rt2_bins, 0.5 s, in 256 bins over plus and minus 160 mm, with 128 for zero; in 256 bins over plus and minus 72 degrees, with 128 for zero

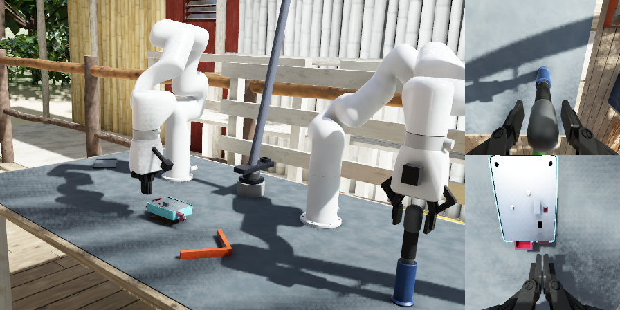R 416 -78 95, -1 0 -100, 100 3 -1, 3. L 349 705 189, 2 -1 -100, 0 100 -1, 56. Camera 1287 1016 518, -74 -64 -22, -66 75 4

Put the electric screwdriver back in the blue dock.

0 128 129 111 127 129 128 237 128 129 160 128 128 128 93
